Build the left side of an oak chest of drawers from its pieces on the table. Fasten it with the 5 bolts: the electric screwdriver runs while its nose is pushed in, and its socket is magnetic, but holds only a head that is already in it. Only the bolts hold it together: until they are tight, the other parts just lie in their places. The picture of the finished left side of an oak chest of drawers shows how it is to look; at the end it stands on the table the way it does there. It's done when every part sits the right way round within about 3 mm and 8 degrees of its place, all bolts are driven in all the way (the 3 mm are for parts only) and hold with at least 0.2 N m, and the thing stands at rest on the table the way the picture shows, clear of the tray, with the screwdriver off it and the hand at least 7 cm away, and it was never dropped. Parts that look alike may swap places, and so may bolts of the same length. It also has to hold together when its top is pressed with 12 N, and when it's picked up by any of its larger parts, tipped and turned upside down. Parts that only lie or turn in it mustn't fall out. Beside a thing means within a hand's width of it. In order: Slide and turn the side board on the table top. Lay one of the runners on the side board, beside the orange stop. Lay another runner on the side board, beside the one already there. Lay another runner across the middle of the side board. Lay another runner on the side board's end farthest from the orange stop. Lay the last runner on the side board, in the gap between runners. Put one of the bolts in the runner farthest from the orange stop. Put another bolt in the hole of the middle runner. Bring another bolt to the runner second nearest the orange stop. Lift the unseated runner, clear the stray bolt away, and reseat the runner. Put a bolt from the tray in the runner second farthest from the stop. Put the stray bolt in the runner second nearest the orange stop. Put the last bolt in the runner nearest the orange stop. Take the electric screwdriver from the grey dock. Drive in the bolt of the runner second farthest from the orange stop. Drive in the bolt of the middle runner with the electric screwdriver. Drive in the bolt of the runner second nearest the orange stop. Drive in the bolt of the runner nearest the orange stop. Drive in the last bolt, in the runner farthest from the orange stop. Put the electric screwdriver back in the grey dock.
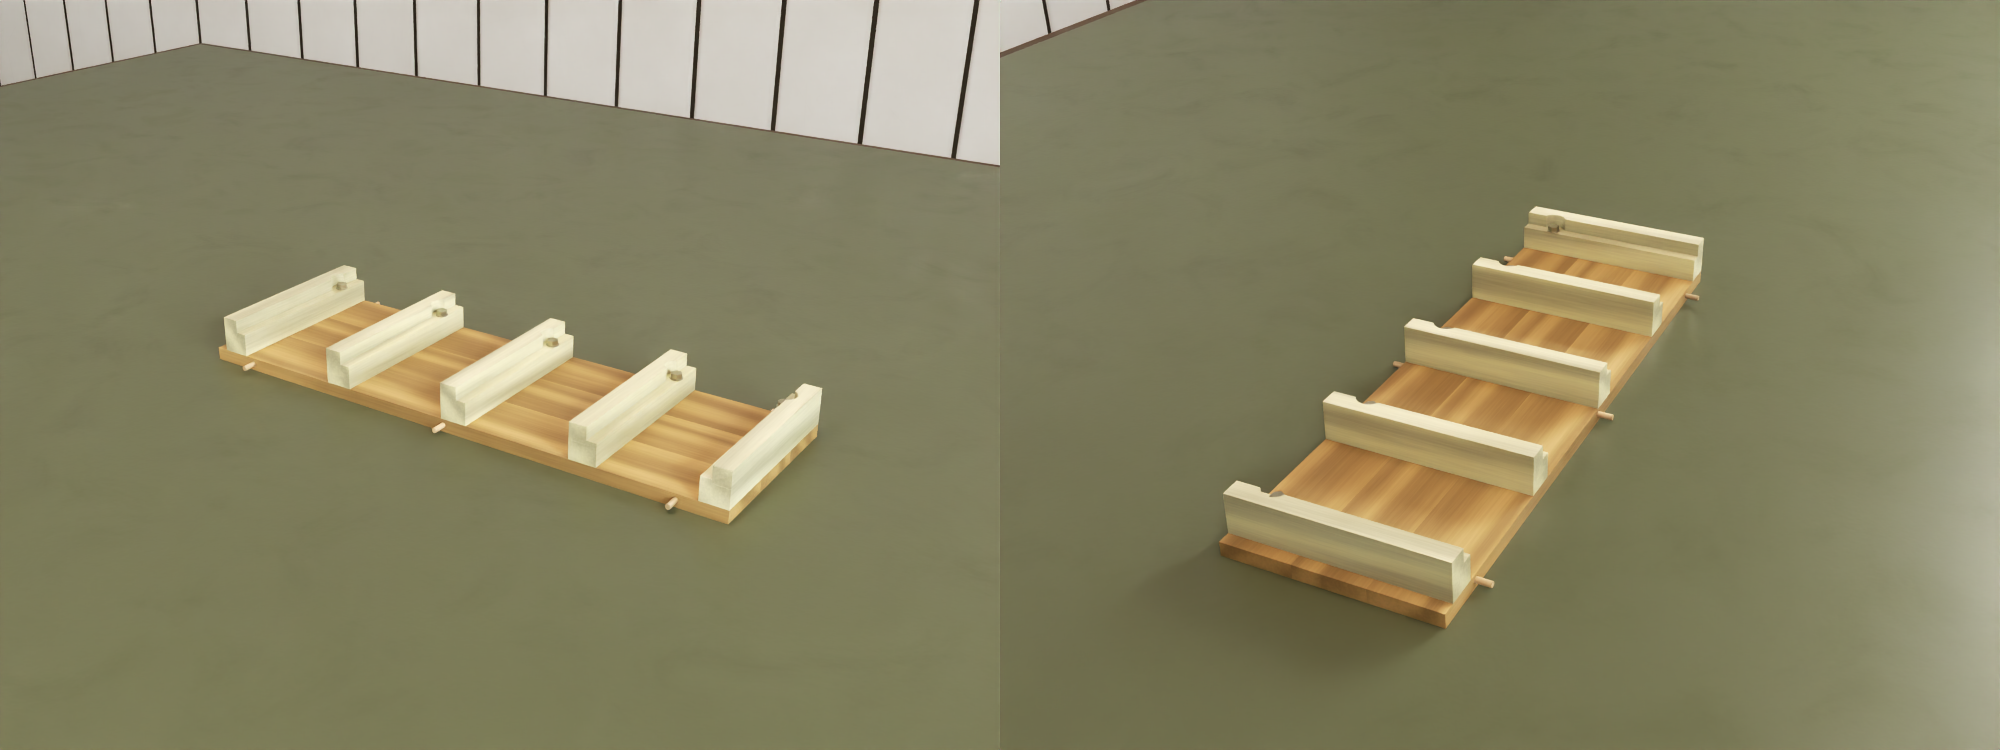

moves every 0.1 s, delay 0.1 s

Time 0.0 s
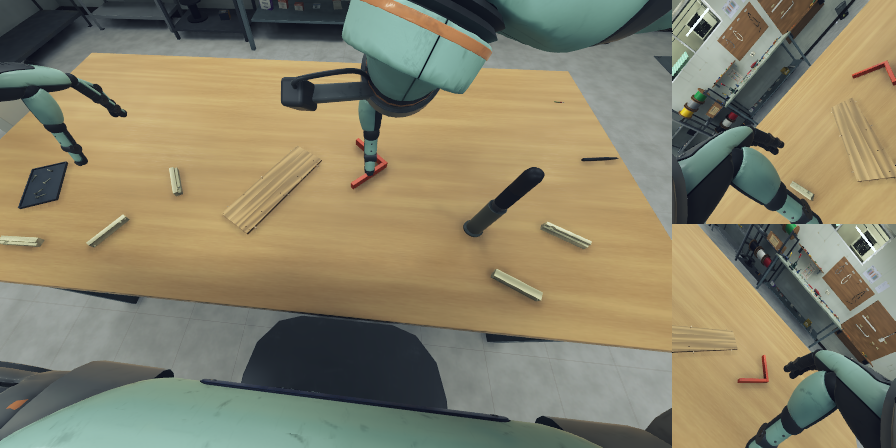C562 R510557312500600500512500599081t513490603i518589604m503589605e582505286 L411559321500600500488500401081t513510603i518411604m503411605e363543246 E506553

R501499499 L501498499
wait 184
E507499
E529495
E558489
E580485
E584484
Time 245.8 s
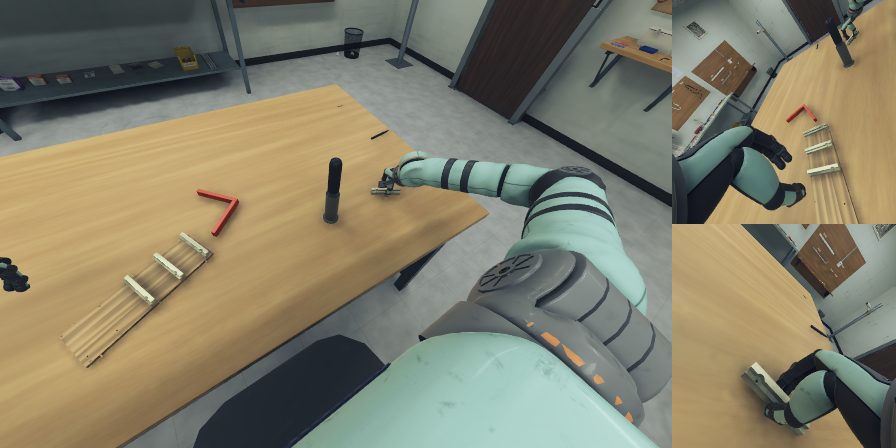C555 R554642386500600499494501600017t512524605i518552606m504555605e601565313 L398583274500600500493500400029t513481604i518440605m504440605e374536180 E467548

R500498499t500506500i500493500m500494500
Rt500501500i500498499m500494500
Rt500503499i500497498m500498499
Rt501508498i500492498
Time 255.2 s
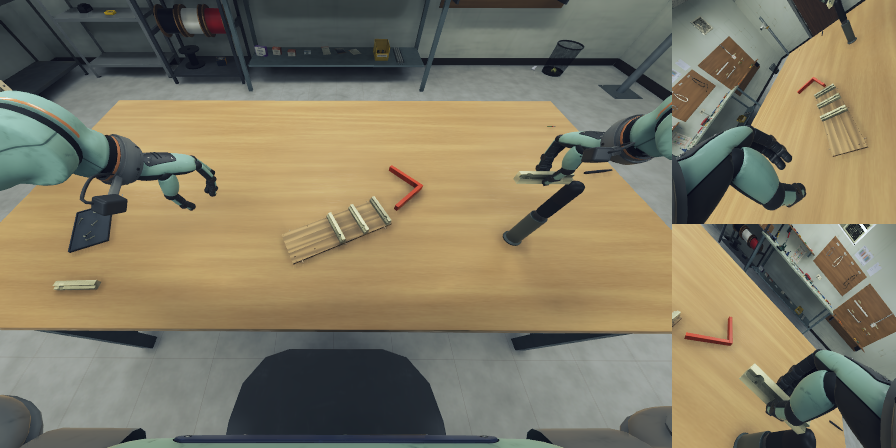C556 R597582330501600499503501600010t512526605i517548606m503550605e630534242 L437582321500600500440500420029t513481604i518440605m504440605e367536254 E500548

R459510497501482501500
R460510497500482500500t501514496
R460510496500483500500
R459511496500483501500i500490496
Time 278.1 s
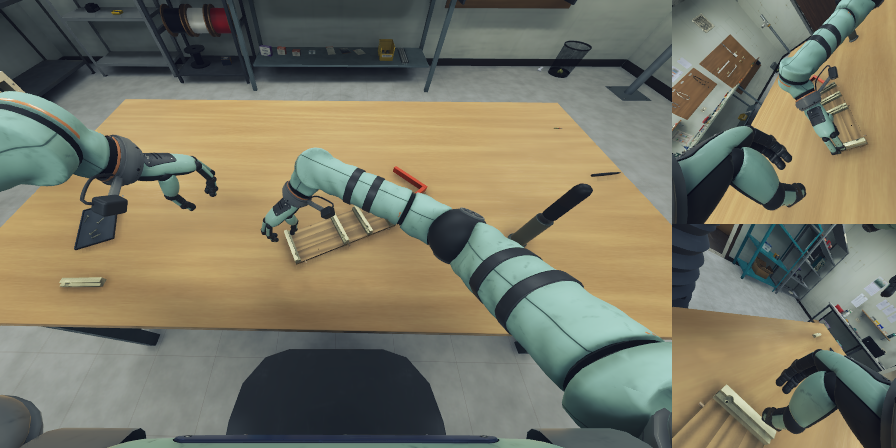C556 R466624326498600500406498465029t513518604i518561606m504560606e548582297 L437582320499600500440500420029t513481604i518440605m504440605e365536254 E500548

B505532558
B506536565
B506537567
L501498498 B505536565
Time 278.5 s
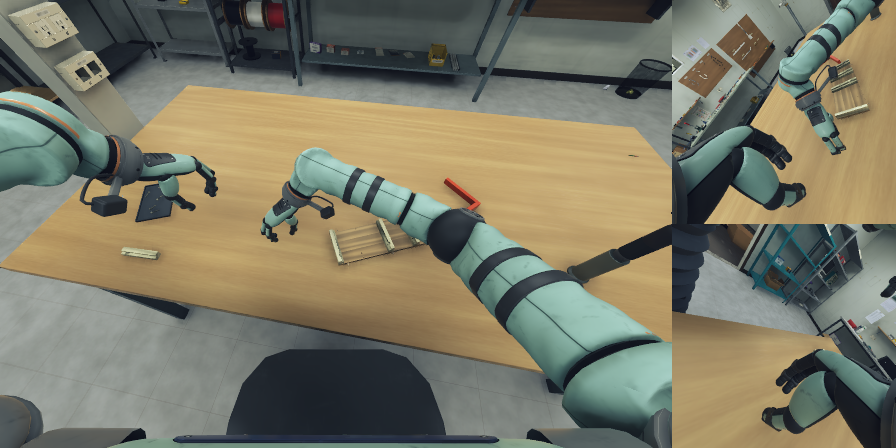C556 R467625326498600500406498465029t513518604i518561606m504560606e546582298 L437582320500600500440500420029t513481604i518440605m504440605e364535250 E500548

B505533560
B505527550
B504521538
B502512522
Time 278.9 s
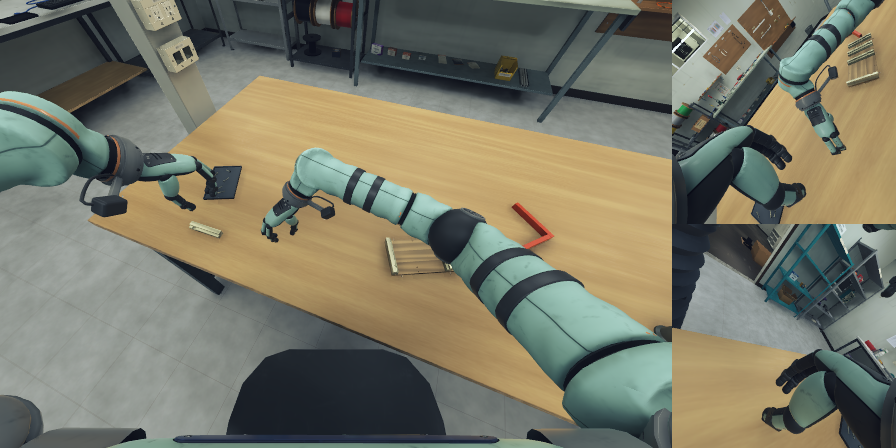C556 R468625326499600500406499465029t513518604i518561606m504560606e551582297 L438582320500600500440501420029t513481604i518440605m504440605e369536254 E500548

hold
hold
hold
hold
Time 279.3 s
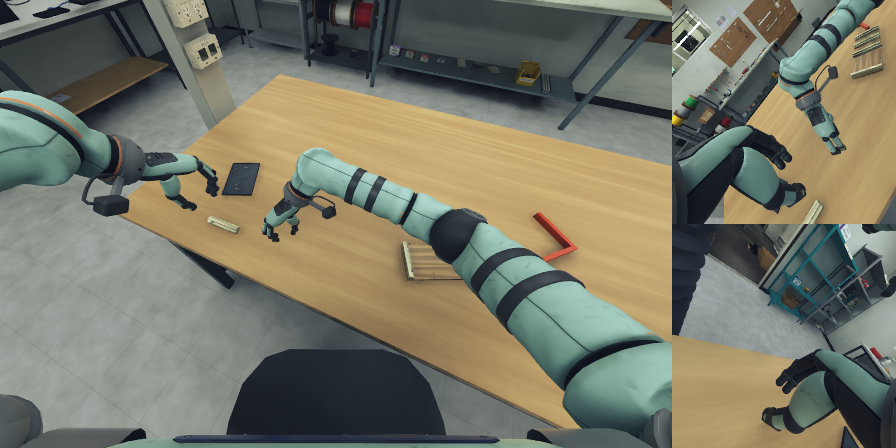C556 R468625326498600500406498465029t513518604i518561606m504560606e551582297 L438582320500600500440500420029t513481604i518440605m504440605e368536254 E500548

hold
hold
hold
hold
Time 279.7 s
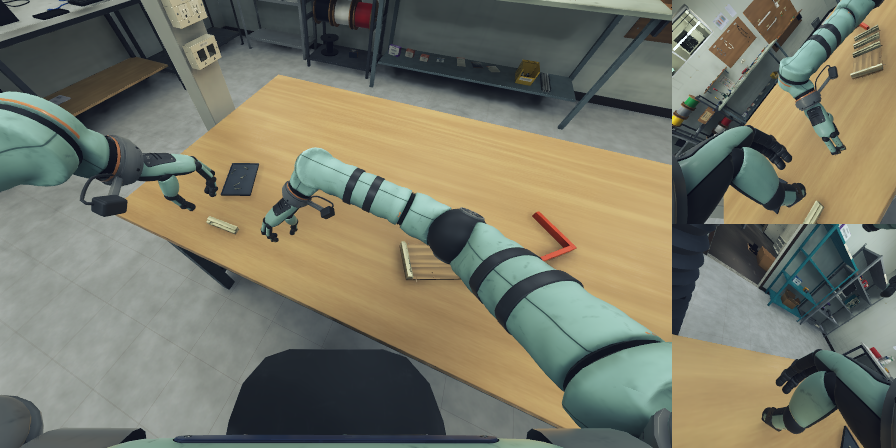C556 R467625326499600500406499465029t513518604i518561606m504560606e550582297 L437582320500600500440500420029t513481604i518440605m504440605e368536254 E500548

hold
hold
hold
hold
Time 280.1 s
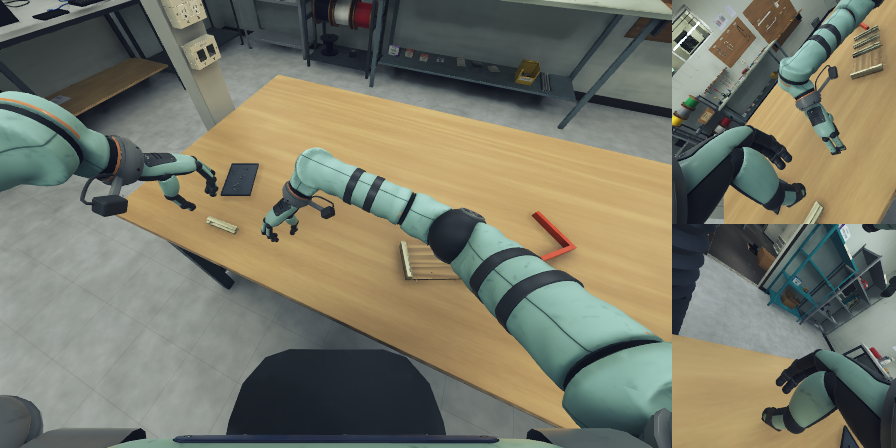C556 R467625326498600500406498465029t513518604i518561606m504560606e550582297 L437582320500600500440500420029t513481604i518440605m504440605e367536254 E500548

hold
hold
hold
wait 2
R503497499500501500500 L500499499
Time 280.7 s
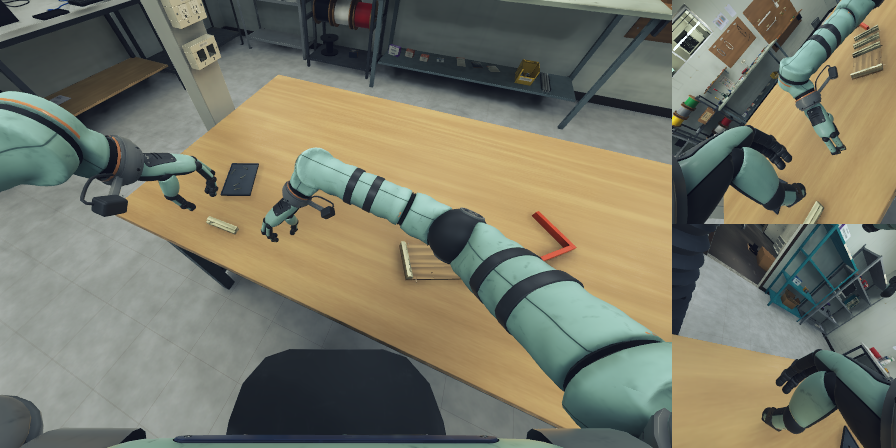C556 R467625326498600500406498465029t513518604i518561606m504560606e550582297 L437582320500600500440500420029t513481604i518440605m504440605e367536254 E500548

R506496498500502500500 L499500500
R514493498500505500500 L497503502500499500500t500504500i500497500m499496500
R523489497500509500500 L494507504500498500500
R532485497500512500500 L491510505500498500500i500497500
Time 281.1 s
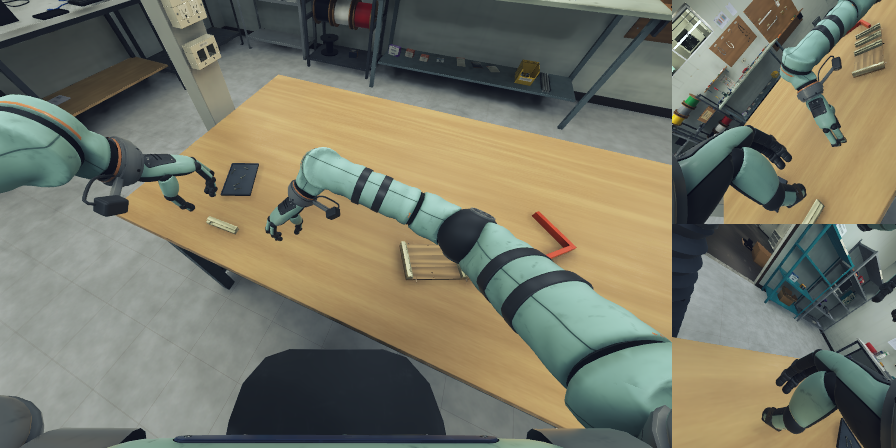C556 R471623326499600500404499471029t513518604i518561606m504560606e554582297 L436584321500600500441500419032t513483604i518439605m504438605e367536254 E500548

R538482497500514500500 L489513507500497501500m500499500
R541481496499516500500 L488515507500497501500
R542479495499517500500 L487516507501497500500
R543479495499517499500 L487515507501497500500
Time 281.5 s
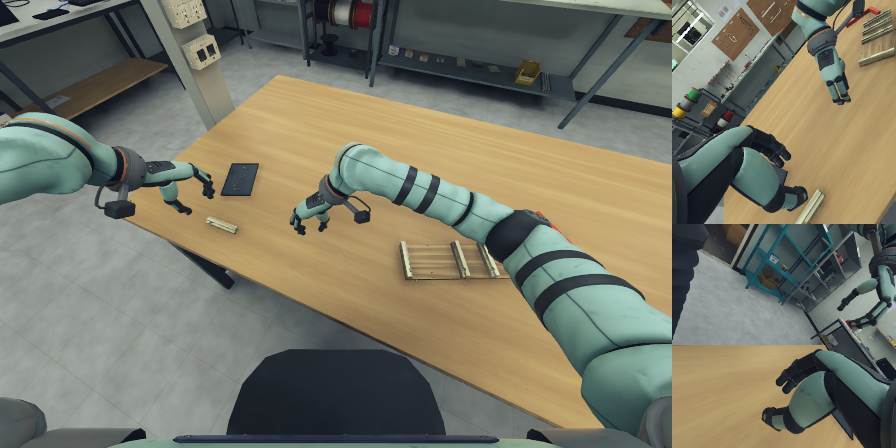C556 R488615324498600501400498494029t513518604i518561606m504560606e573582296 L430590325500600500445500417036t513485604i518436605m503436605e367538253 E500548

R542480496499516499500 L486514507500497500500
R541480497499516500500 L486514507500497500500
R542480497499517500500 L487515507500497501500
R542480497499517499500e536486483 L487515507500497501500
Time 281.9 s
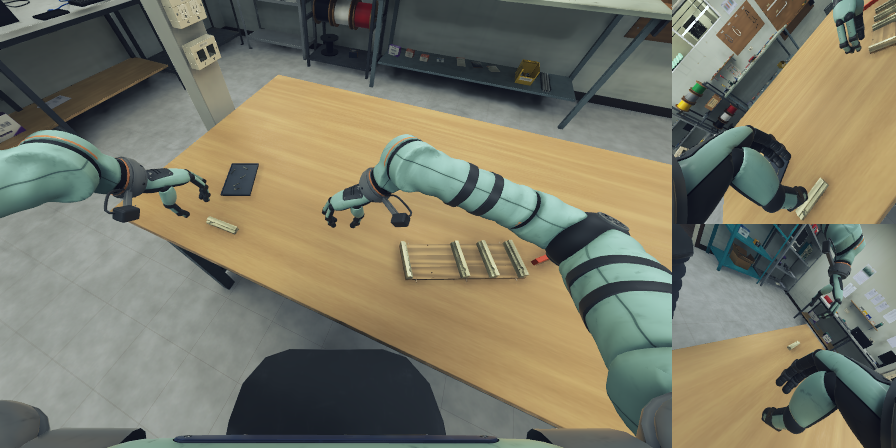C556 R508605322499600501403498523029t513518604i518561606m504560606e597575288 L423599329500600500449500414036t513485604i518436605m503436605e366541253 E500548

R541481497499516499500 L487514508501497501500
R541482497499516499500 L488515508501496500500
R542481497499517500500 L487516507500496500500
R542480498499517500500 L487516507500497501500
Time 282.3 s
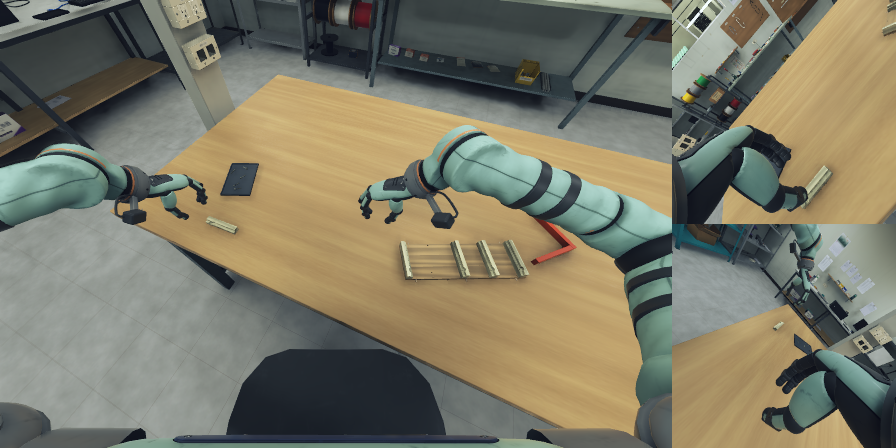C556 R524598321499600500410499544029t513518604i518561606m504560606e609569281 L418605333500600500453500412036t513485604i518436605m503436605e366544253 E500548

R543480498500517499500 L488516507500497501500
R543480498500517499500 L488515508501497500500
R542480497499517499500 L488514508501497500500
R541481497499516500500 L487515508500497500500
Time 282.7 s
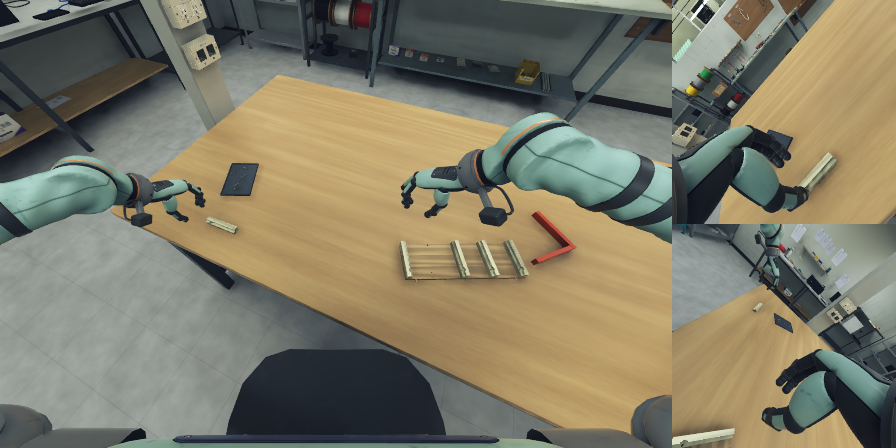C556 R543590320500600500425499566029t513518604i518561606m504560606e622558268 L412613337500600500457500410036t513485604i518436605m503436605e366549254 E500548

R538481497500515500500 L487516507500497500500
R533484497500513499500 L489517506
R525488497499510499500 L492518504501498501500
R516492498499506499500 L495516503
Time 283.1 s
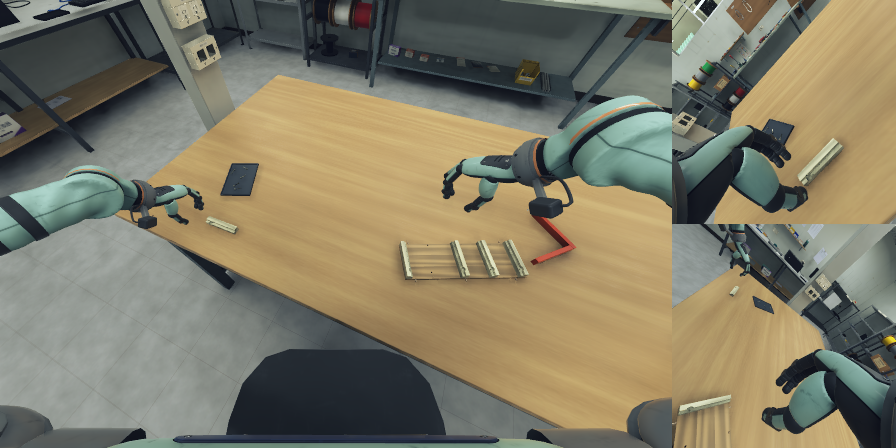C556 R558583318500600500440500580029t513518604i518561606m504560606e629544254 L407621341500600500460500408036t513485604i518436605m503436605e367555256 E500548

R507495499500503500500 L498512501
R503498499 L500507500
R501499499
hold
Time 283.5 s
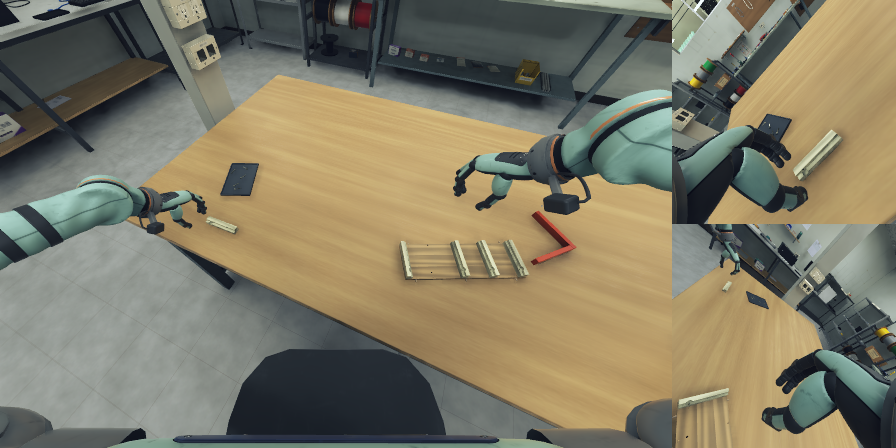C556 R561582318500600500444500583029t513518604i518561606m504560606e630540250 L406626341500600500461500408036t513485604i518436605m503436605e367559257 E500548

hold
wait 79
L502499499
L504501500
L510504500
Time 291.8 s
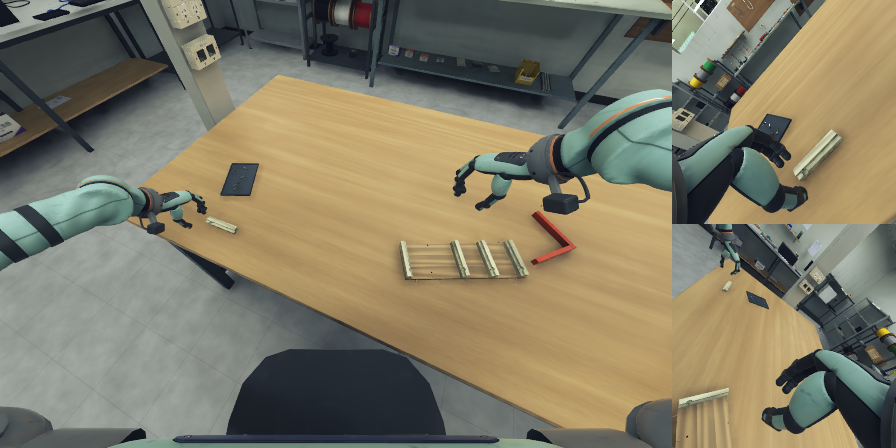C556 R561582318500600500444500583029t513518604i518561606m504560606e630540250 L406626341500600500461500408036t513485604i518436605m503436605e367559257 E500548

L516506501500500501500
L521509502501501501500
L525511502501501501500
L524512501
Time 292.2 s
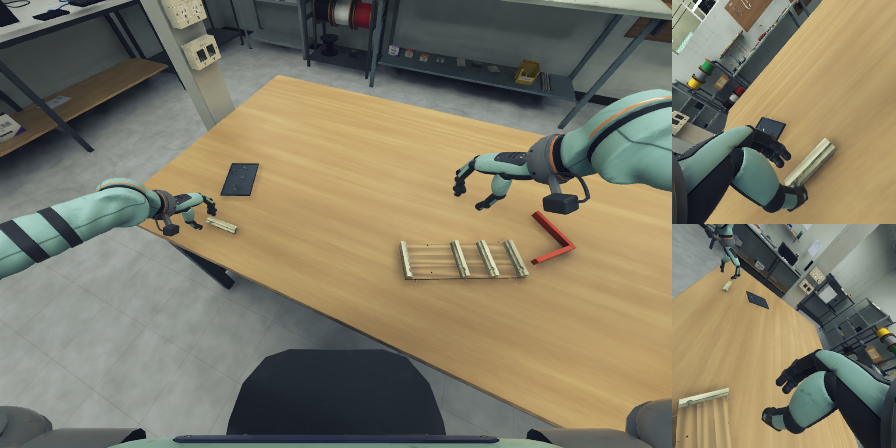C556 R561582318500600500444500583029t513518604i518561606m504560606e630540250 L414631342499600501460500408036t513485604i518436605m503436605e370566261 E500548

L521512501501501501500
L515513500
L509513500500500501500
L505511500500500501500
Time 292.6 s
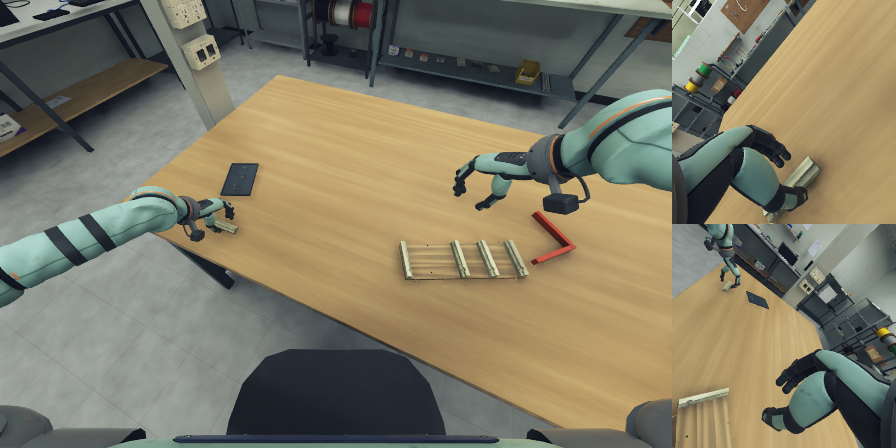C556 R561582318500600500444500583029t513518604i518561606m504560606e630540250 L422637343497600501460500409036t513485604i518436605m503436605e373572263 E500548

L502510499
L500507499
L499504499
hold
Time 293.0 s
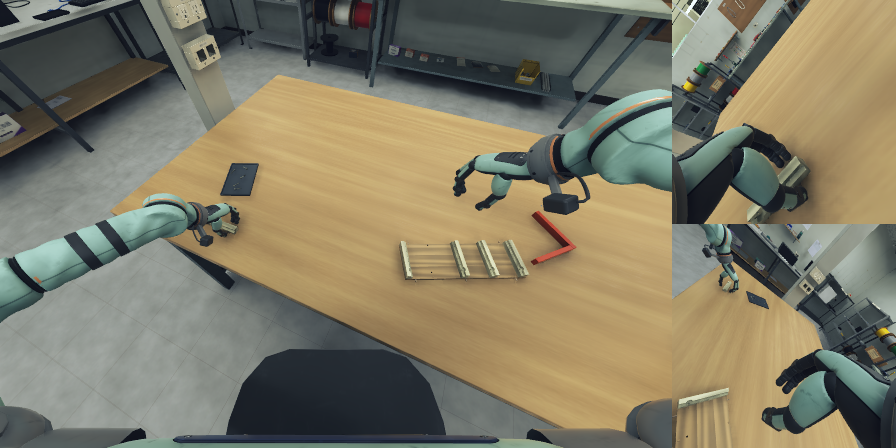C556 R561582318500600500444500583029t513518604i518561606m504560606e630540250 L423641343497600501459500409036t513485604i518436605m503436605e374575263 E500548

L500499499
Lt500499500m500501500
Lt500495500i500504500m500505500
hold
Li500504500m500505500
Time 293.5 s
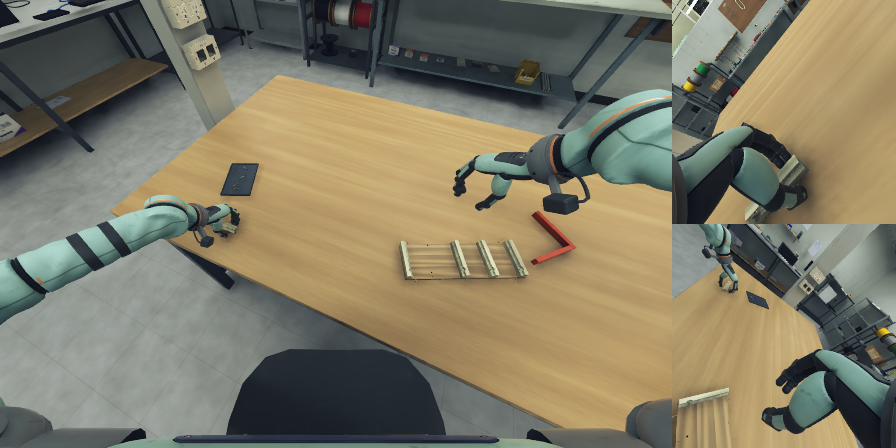C556 R561582318500600500444500583029t513518604i518561606m504560606e630540250 L423642343497600502460500409032t513483604i518438605m503439605e375575263 E500548

Lt500496500i500504500m500505500
Li500504500m500505500
Lt500497500i500504500m500505500
Lt500497500i500504500m500505500
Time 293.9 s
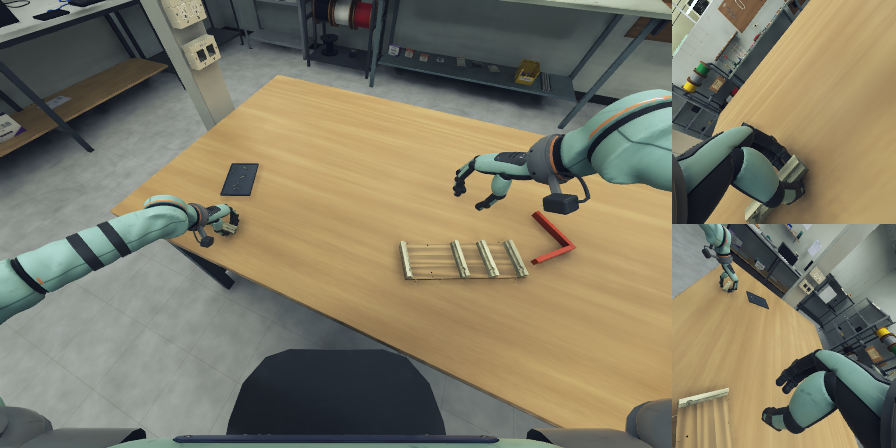C556 R561582318500600500444500583029t513518604i518561606m504560606e630540250 L423642343497600502460500409022t513478604i518443605m503445605e375575263 E500548

Lt500497500i500504500m500505500
Lt500496500i500504500m500506500
Lt500501500i500504500m500500499
Li500505500
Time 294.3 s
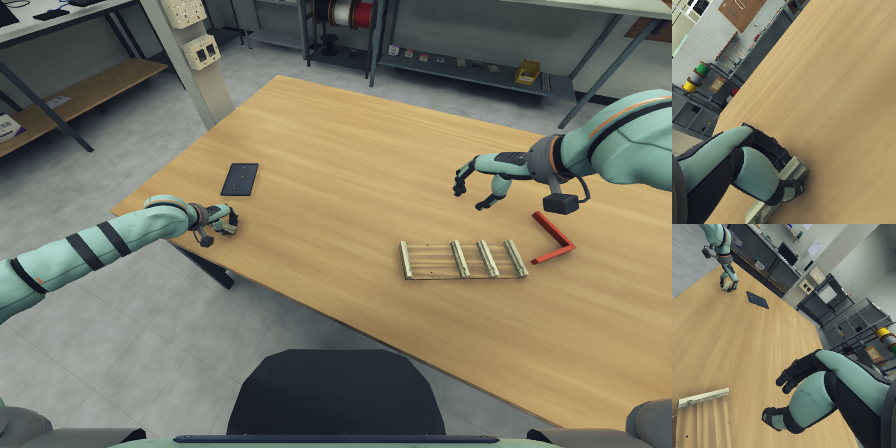C556 R561582318500600500444500583029t513518604i518561606m504560606e630540250 L423642343497600502459500409017t513477605i518447605m503449606e375575263 E500548

Lt500498500i499500500m500502499
Lt500493498i500502499m500504499
Lt501488497i500504498m500506499
Lt501487497i500506498
hold
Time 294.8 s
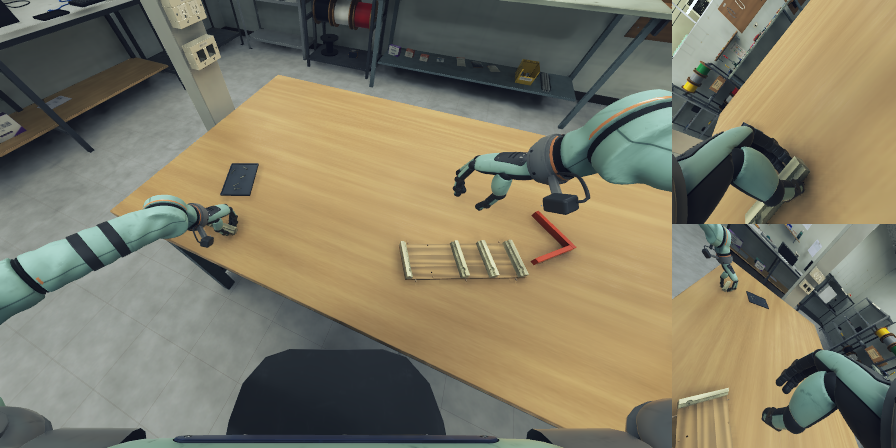C556 R561582318500600500444500583029t513518604i518561606m504560606e630540250 L423642343497600502459500409015t513477604i518448605m503449605e375575263 E500548

hold
Lm501506498
Lt500489497
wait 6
Lm500506497
L500498499
L500495499
L500490500
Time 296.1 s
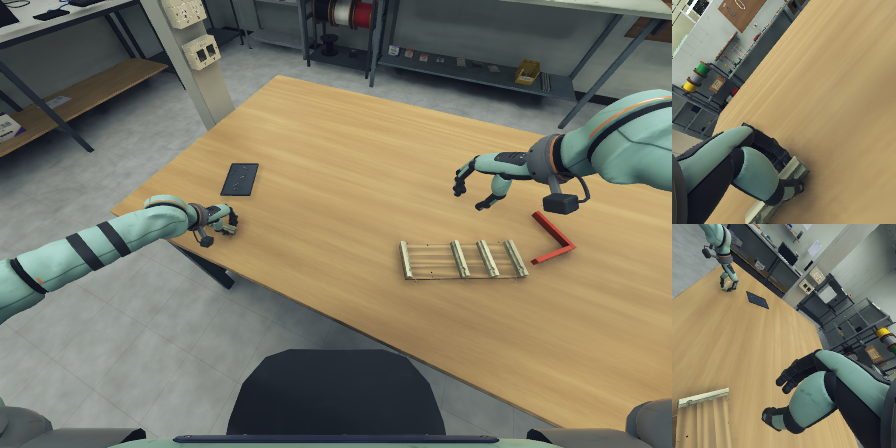C556 R561582318500600500444500583029t513518604i518561606m504560606e630540250 L423642343497600502459500409015t513476604i518449605m504450605e375575263 E500548

L501483500
R498498499501500500500t500497500i500503500m500503500 L503476499499500499500
R491496499502500500500t500496500i500504500m500505500 L507470500497498498500
R483495500504499500500e496514515 L514467502495496497500
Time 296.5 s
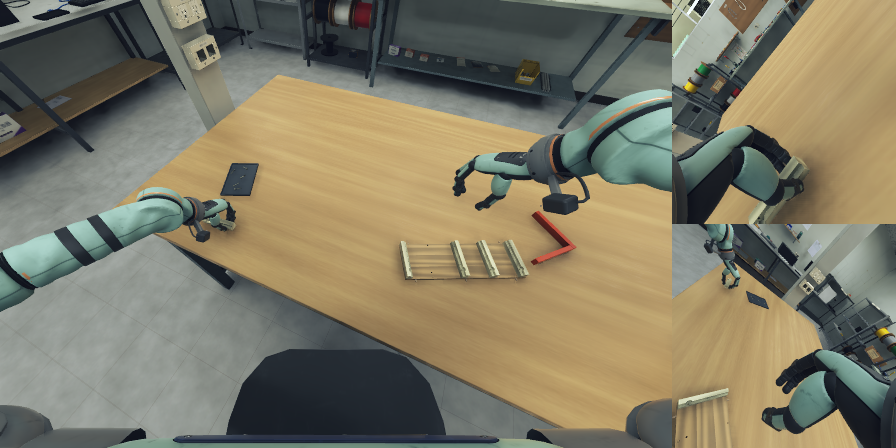C556 R561582318500600500444500583030t513518604i518561606m504561606e630540250 L423635343497600501460500409015t513476604i518449605m504450605e373571264 E500548

R475493503507498500500 L521469503491494495500
R469492505509498500500 L527471505489493493500
R465491505510498500500 L531472506488492492500
R462490504510498500500 L532471506487492492500
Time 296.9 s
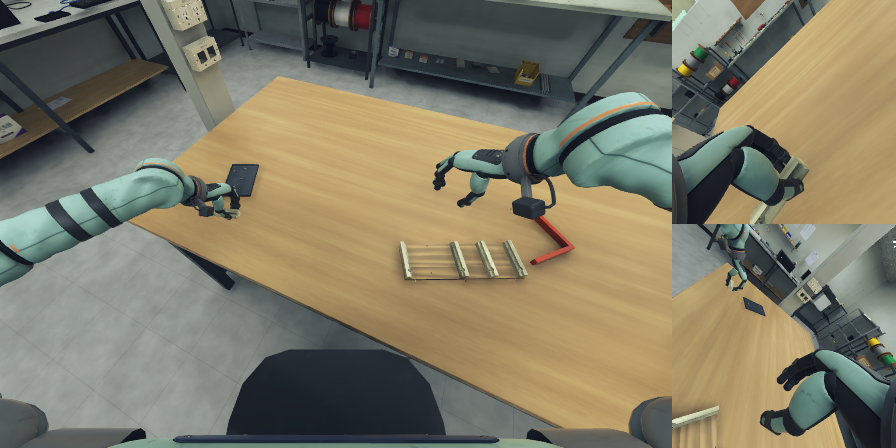C556 R550580320500600509442492581037t513515604i518564606m504565606e627547260 L432622345505599489467491406015t513476604i518449605m504450605e376566271 E500548

R461490504510498500500 L531471505487492491500
R461491504510497500500 L531471504487491491500
R462491504511497501500 L531471504488491492500t501489497
R462490504511498501500 L531471505488491492500
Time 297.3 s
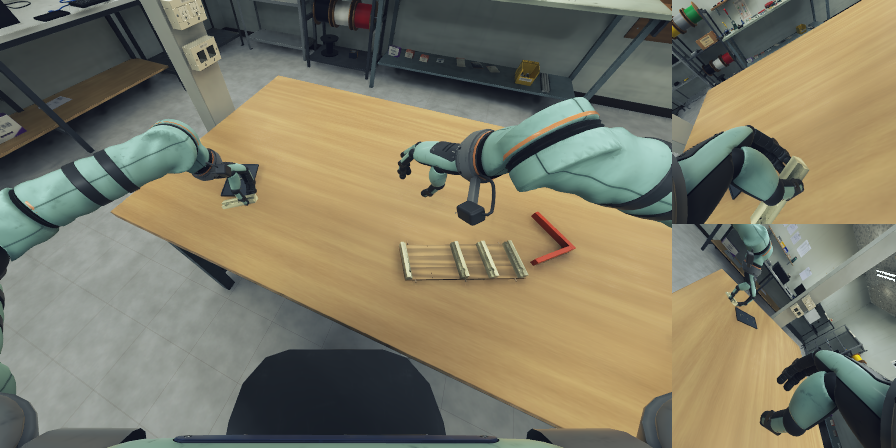C556 R533576324501597524439481577038t513515604i518565606m504565606e617553276 L447610346520594471478475406015t513476604i518449605m504450605e383562282 E500548

R461491505510498500500 L531472505487491491500
R461491505510497500500 L531473505487491491500
R462490505511497500500 L531473504488491492500t500489497
R463489505511497500500 L531472503488492492500
